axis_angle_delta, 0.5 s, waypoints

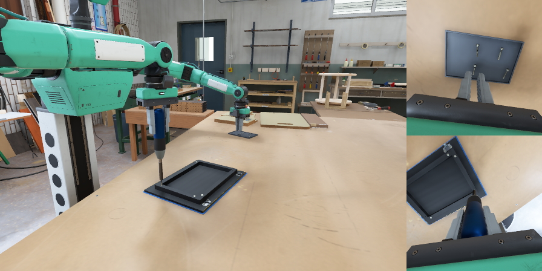R 485 -119 211, 0 0 -100, -42 -91 0, 34. L 492 632 42, 0 0 -100, 95 -31 0, 12. Base. Camera 913 -687 391, -43 86 -28, 90 44 0

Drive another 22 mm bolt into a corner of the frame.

right position: 0.1 0.0 -0.1; gripper: 0.0
left position: 0.0 0.0 0.0; rotation: -1.00 -0.07 -0.03 0.1
base: 0.0 0.0 0.0
